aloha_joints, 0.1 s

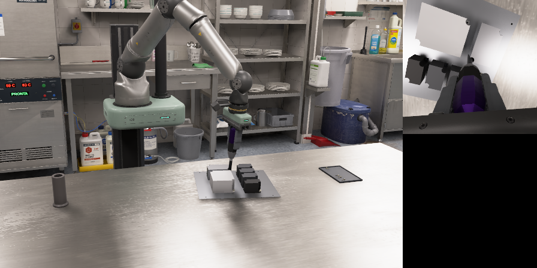R joints -18 45 18 97 -16 47 -57, 489 275 147, -9 -4 -99, -98 -18 10, 31. Torso joints 582. Base. Camera 1755 -285 595, -90 31 -29, 32 95 2
[-0.321, 0.787, 0.308, 1.684, -0.276, 0.820, -0.991, 0.28, 0.582, 0.000, 0.000, 0.000]

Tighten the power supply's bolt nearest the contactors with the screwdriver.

[-0.353, 0.785, 0.262, 1.690, -0.237, 0.802, -0.845, 0.19, 0.582, 0.000, 0.000, 0.000]
